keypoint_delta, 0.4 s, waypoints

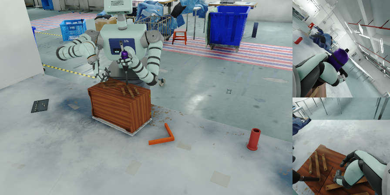R -219 494 1110, 81 59 1, -35 49 -80, 4, tips 15 27 91, 15 52 92, 6 37 62. L -153 397 1079, -60 -6 -80, -80 -1 60, 0, tips 11 -36 97, 17 -27 98, 5 -37 69. Base. Camera 750, -2 49 87, 100 4 0

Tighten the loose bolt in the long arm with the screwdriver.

R500500500498502496502498503t500500500i500500500m500500499 L500506501500500500500500500t515483493i504518486m500501493 B500500500
